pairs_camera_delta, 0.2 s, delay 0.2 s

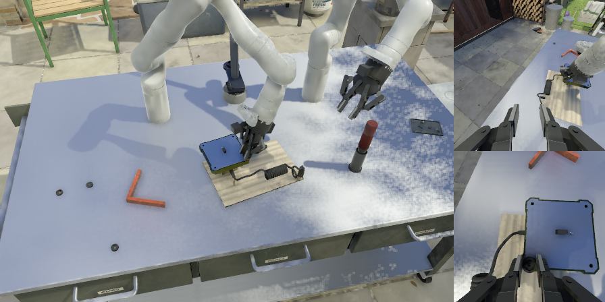R 65 -2 1257, -31 74 59, -44 -66 60, 22. L 354 -124 1102, -54 82 21, -66 -56 51, 33. Camera 1064, 0 -67 -74

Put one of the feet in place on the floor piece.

R: position x=+0 y=+2 z=+2 rotation rx=+0.0 ry=+0.0 rz=+0.1 grip=-8 | L: position x=-1 y=+0 z=+0 rotation rx=+0.1 ry=+0.0 rz=-0.1
